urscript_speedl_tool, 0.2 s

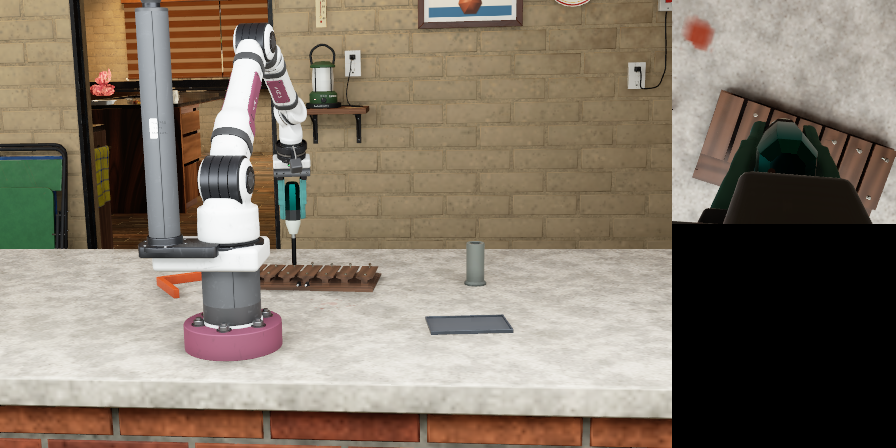R -106 339 1989, -2 96 29, 100 0 7, 33. Camera 487, 0 18 98, 100 2 0

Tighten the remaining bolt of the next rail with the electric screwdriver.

speedl(in_tool([0.000, 0.000, 0.000, 0.00, 0.00, 0.00]), a=5)
rq_move(254)
